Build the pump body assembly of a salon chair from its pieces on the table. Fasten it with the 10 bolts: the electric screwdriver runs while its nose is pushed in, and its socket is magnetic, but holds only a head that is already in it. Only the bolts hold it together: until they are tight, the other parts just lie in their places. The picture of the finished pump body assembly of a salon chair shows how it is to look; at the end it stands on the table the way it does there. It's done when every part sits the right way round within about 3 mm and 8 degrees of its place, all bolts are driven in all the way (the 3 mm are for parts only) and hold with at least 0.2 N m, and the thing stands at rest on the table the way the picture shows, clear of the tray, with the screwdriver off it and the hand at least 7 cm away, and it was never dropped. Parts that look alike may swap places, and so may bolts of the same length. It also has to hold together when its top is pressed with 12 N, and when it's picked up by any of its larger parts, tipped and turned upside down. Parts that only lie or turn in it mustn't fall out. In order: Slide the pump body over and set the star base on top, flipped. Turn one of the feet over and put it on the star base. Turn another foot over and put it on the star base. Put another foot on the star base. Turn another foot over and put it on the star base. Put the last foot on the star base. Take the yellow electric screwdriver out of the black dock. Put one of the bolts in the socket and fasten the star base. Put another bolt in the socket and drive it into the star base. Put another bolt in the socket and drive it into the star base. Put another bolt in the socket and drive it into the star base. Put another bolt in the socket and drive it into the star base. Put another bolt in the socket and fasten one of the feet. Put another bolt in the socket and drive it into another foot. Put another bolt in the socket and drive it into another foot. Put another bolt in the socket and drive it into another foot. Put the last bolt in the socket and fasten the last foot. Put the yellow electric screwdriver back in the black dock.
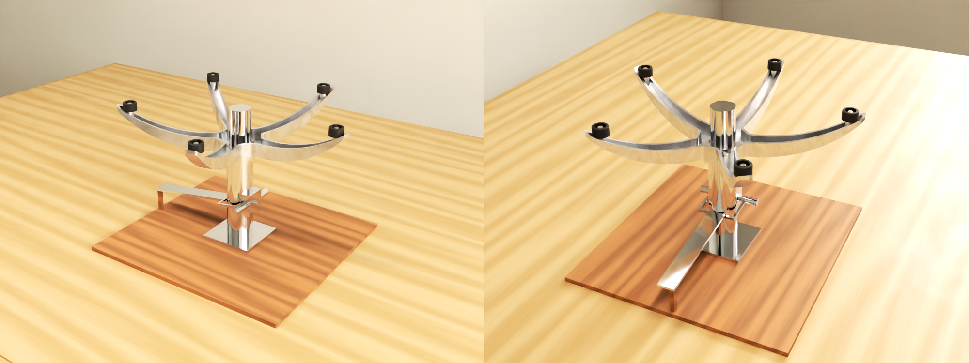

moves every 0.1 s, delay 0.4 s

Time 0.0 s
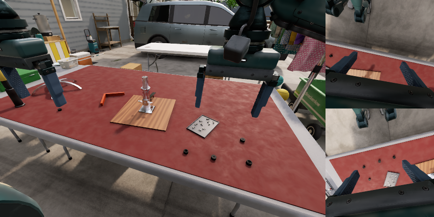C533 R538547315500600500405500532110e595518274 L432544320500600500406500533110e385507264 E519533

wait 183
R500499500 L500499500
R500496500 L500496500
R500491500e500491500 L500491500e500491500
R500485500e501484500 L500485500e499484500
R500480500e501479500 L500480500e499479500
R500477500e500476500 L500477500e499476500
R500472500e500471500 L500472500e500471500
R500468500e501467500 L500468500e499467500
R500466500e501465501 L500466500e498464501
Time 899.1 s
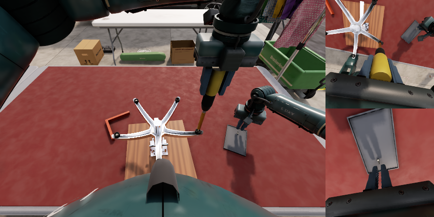C548 R597646347500600500409500541008e615570277 L533560314499600499600501498034e459512304 E500547

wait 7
L501500500
L501501500
L501502499
L500502499
L501503500
L500499500
hold
hold
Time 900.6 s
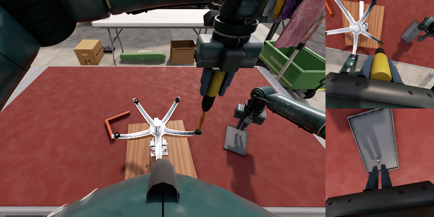C548 R597646347500600500409500541008e615570277 L533561314499600499600501498034e460512304 E500547

hold
hold
hold
hold
hold
hold
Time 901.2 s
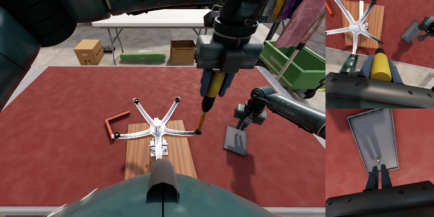C548 R597646347500600500409500541008e615570277 L533561314499600499600501498034e460512304 E500547

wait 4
L500497500
L500496500
hold
L500499499
L500501499
L500502500
hold
L500500500
L500500499
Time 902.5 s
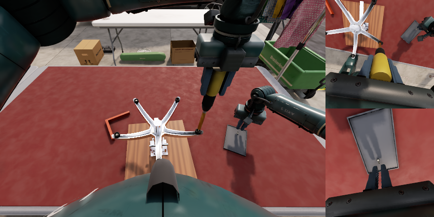C548 R597646347500600500409500541008e615570277 L533560314499600499600501498034e460512304 E500547

L500499498
L499499499
L499500501
L500500501
L501500501
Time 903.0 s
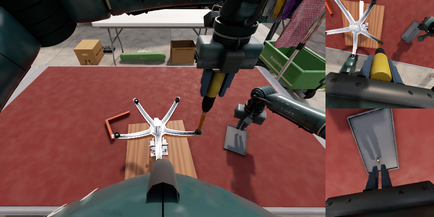C548 R597646347500600500409500541008e615570277 L533561314499600499600501498034e460512304 E500547

hold
L500501500
L500501500
hold
hold
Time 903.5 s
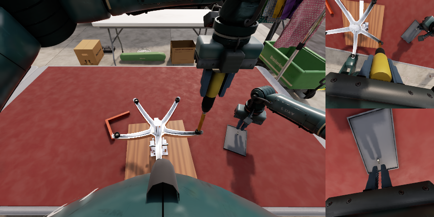C548 R597646347500600500409500541008e615570277 L533561314499600499600501498034e460512304 E500547

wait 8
L500499500
L500497500
hold
L500497500
L500499500
L500501500
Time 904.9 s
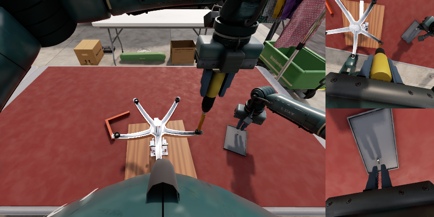C548 R597646347500600500409500541008e615570277 L533561314499600499600501498034e460512304 E500547

L500502501
hold
L500499500
L500499498
hold
